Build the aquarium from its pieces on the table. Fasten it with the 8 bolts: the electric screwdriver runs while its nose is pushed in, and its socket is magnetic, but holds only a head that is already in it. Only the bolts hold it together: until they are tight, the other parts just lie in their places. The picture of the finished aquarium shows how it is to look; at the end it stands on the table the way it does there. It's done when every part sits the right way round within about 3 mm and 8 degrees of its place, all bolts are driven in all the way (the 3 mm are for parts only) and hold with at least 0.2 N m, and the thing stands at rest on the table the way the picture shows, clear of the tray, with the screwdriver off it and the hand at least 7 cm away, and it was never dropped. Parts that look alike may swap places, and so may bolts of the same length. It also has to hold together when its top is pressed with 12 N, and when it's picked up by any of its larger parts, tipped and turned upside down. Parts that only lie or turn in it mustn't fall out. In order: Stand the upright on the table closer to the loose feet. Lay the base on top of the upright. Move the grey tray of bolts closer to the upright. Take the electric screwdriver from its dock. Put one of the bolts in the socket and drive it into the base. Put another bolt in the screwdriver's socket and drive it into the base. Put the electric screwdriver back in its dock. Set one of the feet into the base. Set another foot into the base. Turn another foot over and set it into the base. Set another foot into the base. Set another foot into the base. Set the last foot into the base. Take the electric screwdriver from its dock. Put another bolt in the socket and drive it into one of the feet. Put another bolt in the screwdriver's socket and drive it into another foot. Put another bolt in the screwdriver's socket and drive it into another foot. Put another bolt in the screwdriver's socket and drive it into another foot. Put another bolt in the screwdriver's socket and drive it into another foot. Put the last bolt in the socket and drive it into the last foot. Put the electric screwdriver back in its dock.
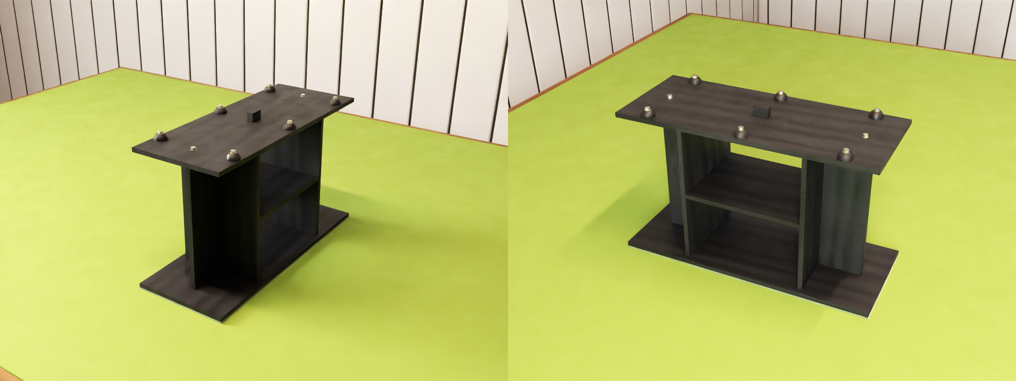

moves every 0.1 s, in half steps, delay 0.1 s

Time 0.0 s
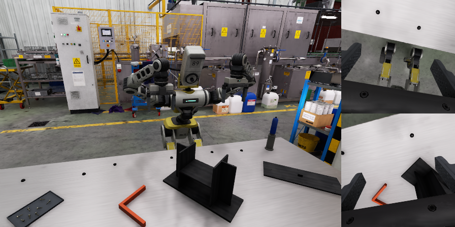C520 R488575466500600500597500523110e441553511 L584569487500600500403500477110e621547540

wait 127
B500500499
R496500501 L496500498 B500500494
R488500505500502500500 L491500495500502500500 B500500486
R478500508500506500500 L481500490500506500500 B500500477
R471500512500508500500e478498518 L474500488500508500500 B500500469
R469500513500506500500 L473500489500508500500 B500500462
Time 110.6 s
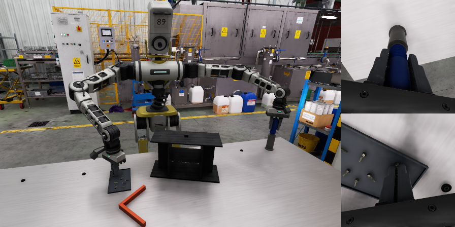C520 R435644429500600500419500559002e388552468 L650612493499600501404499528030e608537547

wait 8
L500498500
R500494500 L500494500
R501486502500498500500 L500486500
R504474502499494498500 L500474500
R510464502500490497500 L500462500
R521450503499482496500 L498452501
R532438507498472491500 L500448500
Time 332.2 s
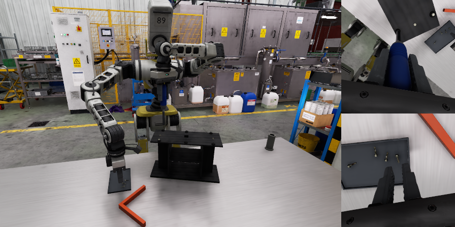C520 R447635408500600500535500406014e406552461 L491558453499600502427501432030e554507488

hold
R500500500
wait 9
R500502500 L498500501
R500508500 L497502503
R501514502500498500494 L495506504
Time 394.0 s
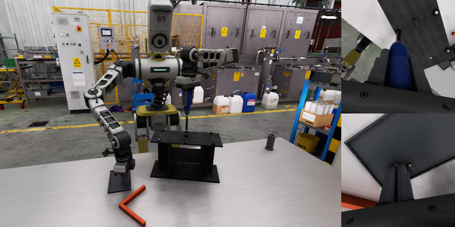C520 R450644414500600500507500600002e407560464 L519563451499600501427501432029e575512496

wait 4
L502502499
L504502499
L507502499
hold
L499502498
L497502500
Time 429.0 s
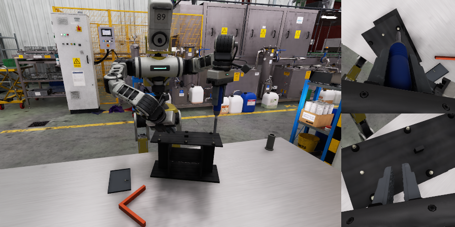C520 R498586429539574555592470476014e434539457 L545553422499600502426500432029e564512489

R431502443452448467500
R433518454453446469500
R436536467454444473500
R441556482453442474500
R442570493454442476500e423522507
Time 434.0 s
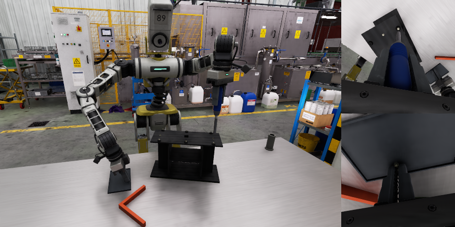C520 R451643420526596505479500598004e397558467 L545553422499600502426500432029e564511489

R500504500494500531500
R500502500493500529500
R500502500495500522500
R500502500496500514500
R500502500498500507500
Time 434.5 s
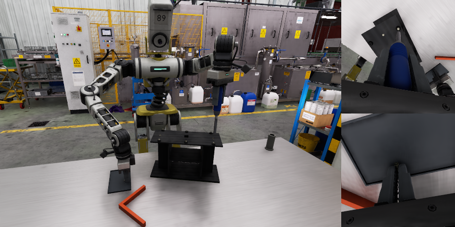C520 R451644419502600500479500598004e404556463 L545553422499600502426500432029e564511489

hold
R498500501501500502500
R498500501500500500495
hold
R500500500500500500500
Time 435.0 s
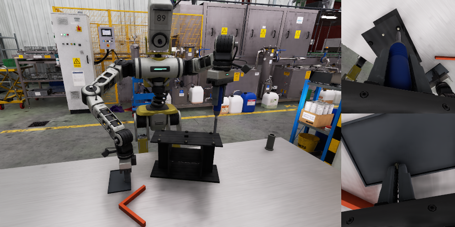C520 R451644419500600500479500598002e404556463 L545553422499600502426500432029e564511489

hold
hold
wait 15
L500500503500500503500
R500494500 L496504511503500510500
R501486502500498500500 L494510524507500520500
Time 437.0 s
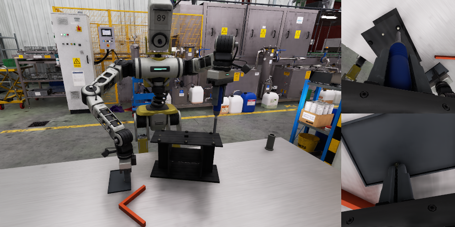C520 R451644419500600500479500598002e404555463 L545554423496600502426498432029e565512490

R506474501499494498500e495480497 L488520539508500532500
R510464499500488497500 L486528548511500545500
R517452499499476496500 L485534551516500557500
R526444500496464493500 L487540547518500563500
R537434498494452489500 L490538535515500558500
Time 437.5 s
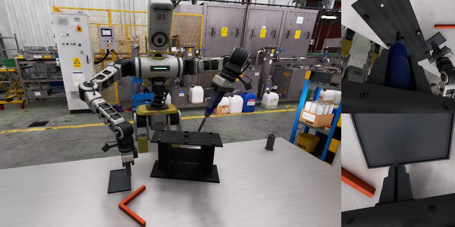C520 R455633419504600499461503592002e402549462 L541562435453587514433475431029e581525497

R546428498493440488500 L495530522511500548500
R551426499491434486500 L498522507508500532500
R554426499488432486500e499468493 L499516498505500519500
R554428499484430487500 L499508498502502509500
R554426499481430487500
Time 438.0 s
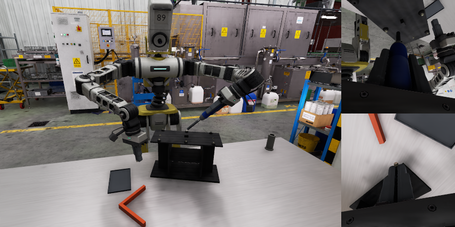C520 R469613419518598495416518551002e401541461 L540568437431570520441462429029e582535498

R556424498481430487500 L500498500500500500500
R554428499478432489500
R554430502475432489500
R555438509474432491500e509478495 L500498500
R554452518471434490500 Le500492500
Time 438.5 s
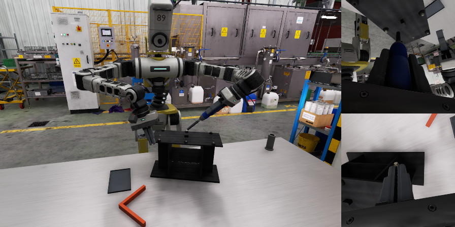C520 R484593420533594491406531484002e403536459 L540568437431570520441462429029e582535498

R556466529471434490500
R557482544468436490500
R558498554467438491500
R558506561465438493500
R555510563464440494500
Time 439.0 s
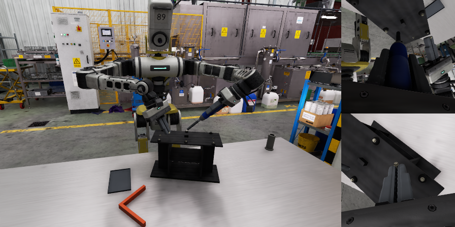C520 R500589432547587487438522425002e405536459 L540568437431570520441462429029e582534498

R550514560465448493500
R542514551469456494500
R532516538476468496500
R523518525485478497500
R513518515492486499500
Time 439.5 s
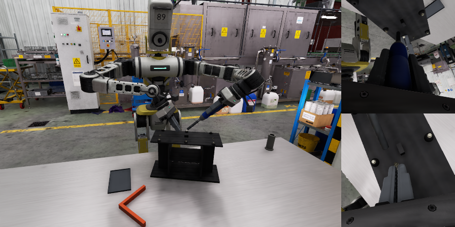C520 R511593444556581485472501404002e408540458 L540568437431570520441462429029e582534498

R505516506
R501514502 L500498500501500502500
R499512498
R499508498499500498500
hold
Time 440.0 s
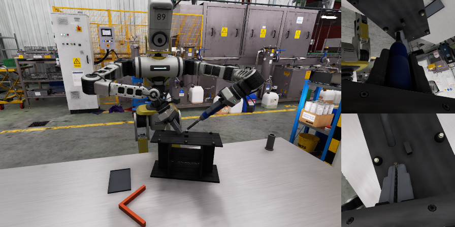C520 R512596445557581485474500403002e409542459 L540568437431569520441462429029e582534498

hold
L500500500
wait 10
L497500500
L493502501
L487506503
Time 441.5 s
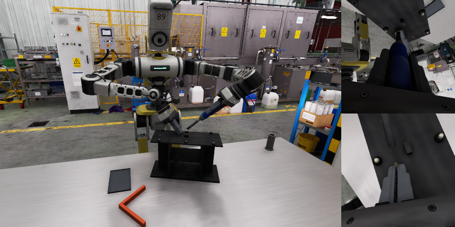C520 R512596445557580484474500403002e409542459 L539568437431569520441462429029e582534498

L484508506
L484508506
L488508502
L493506501
L496502501
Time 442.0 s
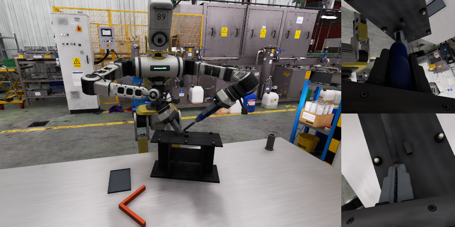C520 R512596445557580484474500403002e409542459 L536570438431569520441462429029e582536499

L497502500
L497502500
L496502501
L494504502
L494506502
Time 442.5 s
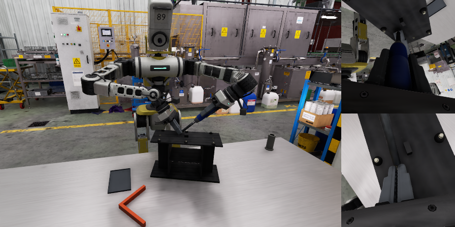C520 R512596445557580484474500403002e409542459 L535571438431569520441462429029e583536499

L491510502
L491510502
L491510502
L491510502
hold
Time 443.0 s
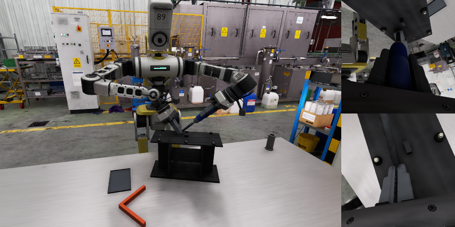C520 R511596445557581484474500403002e409542459 L534572439431569520441462429029e583536499

L494506499
L496504498
L497502500
L499500498
hold
hold
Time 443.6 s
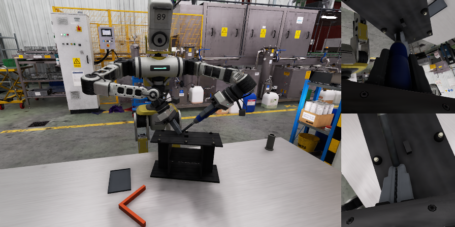C520 R511596445557581484474500403001e408542459 L534572439431570520441462429029e582536499

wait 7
R502502499
R502500499501500502514
R502500499500500500513
hold
hold
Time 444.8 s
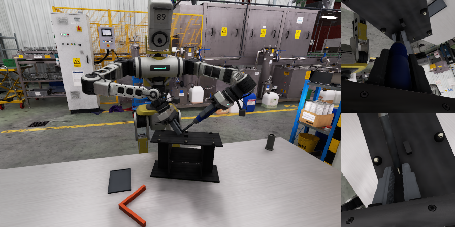C520 R511596445557581485474500403014e409542459 L534572439431569520441462429029e583537499

R498500501
L506494501
L512486498
R500500500 L515482496
L515482496
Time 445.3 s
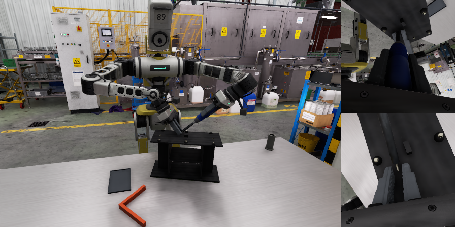C520 R511596445557581484474500403014e409542459 L536570438431569520441462428029e582536499

L510488497
L504494499
hold
hold
hold
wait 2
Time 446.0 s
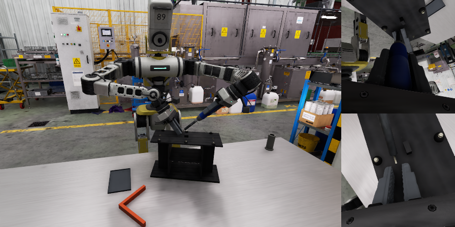C520 R511596445557581485474500403014e409542459 L537569438431569520441462429029e582535498

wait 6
L504494499
L509488498500500497500
L513478500497500490500
L517470504493500480500
L520460509490500466500
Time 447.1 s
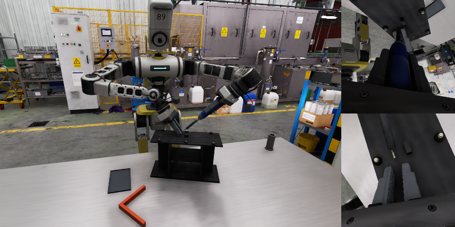C520 R511596445557581485474500403014e409542459 L540565438435574519439464429029e583531499

L523456515489500455500e514440517
Re503494497 L524462522486500446500
L525472526484500440500
L520484525485500447500
L518494522488500458500
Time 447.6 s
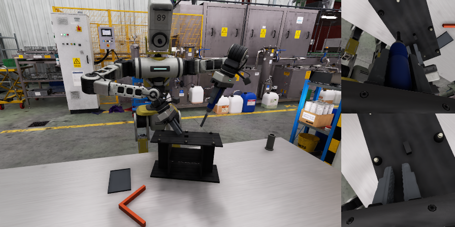C520 R511596445557581485474500403014e409541458 L546556443478597507427488432029e587516504

L514504517493500470500
L507508512496500480500
L504506507498500491500
hold
L500498500500500500500
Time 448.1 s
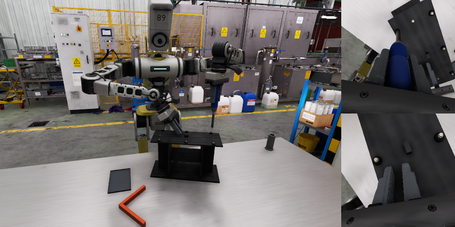C520 R511596445557581485474500403014e409541458 L549558446499600501426500433029e588514506

hold
hold
hold
hold
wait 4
L498502501
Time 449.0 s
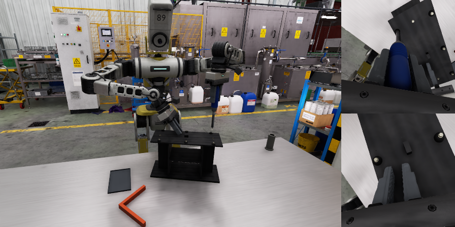C520 R511596445557581485474500403014e409541458 L549558446499600502426500433029e587514506

L498504504
L497508505
L497510505
L498508504
L498506501
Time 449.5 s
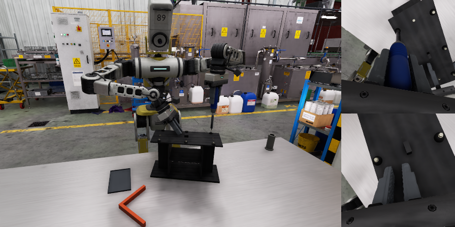C520 R511596445557581485474500403014e409541458 L548560447499600502426500433029e588515506

L500504500
L500502500
hold
L500500500
L500504500
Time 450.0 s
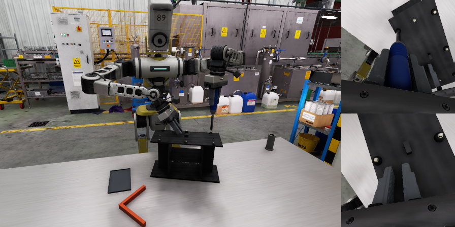C520 R511596445557581485474500403014e409541458 L548561447499600502426500433029e588516506

L500506500
hold
hold
L498498501
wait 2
L500500500
L498502501
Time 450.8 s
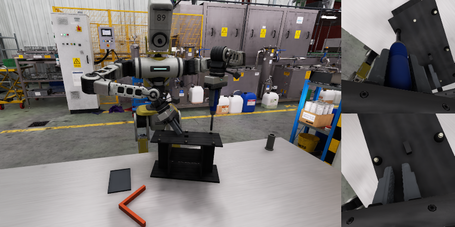C520 R511596445557581485474500403014e409541458 L548562448499600502426500433029e588516506

L498504501
L500504500
L500504500
L500504500
hold
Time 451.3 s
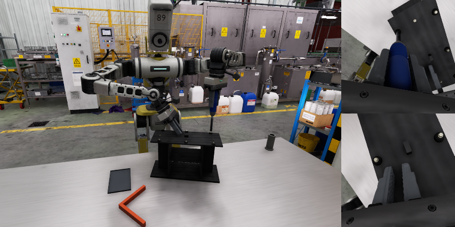C520 R511596445557581484474500403014e409541458 L548563448499600501426500433029e588517506

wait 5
L503502500
hold
L506502501
hold
L502502499
L499500498
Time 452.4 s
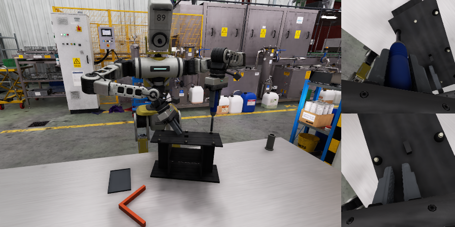C520 R511596445557581485474500403014e409541458 L548563448498600502426500433029e589517506

hold
L500500500499500498500
hold
hold
hold
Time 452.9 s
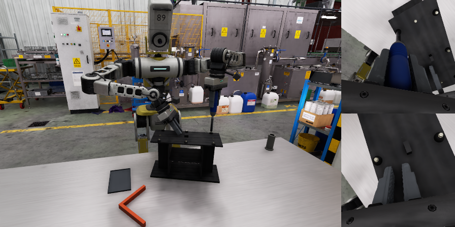C520 R511596445557581485474500403014e409541458 L548563448499600502426500433029e589517506

R500504500 L500502500
R500506500 L500504500
L500508500
R500506500501500502500 L499510498
L499510498
L502510499
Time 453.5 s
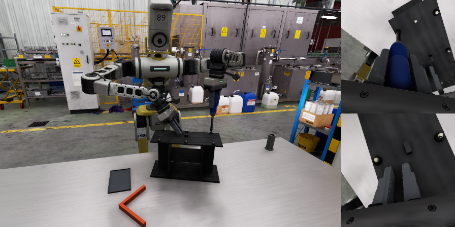C520 R511596445557581485474500403014e409541458 L548564448500600501426501433029e589517506

L502510499
hold
hold
hold
L500510500
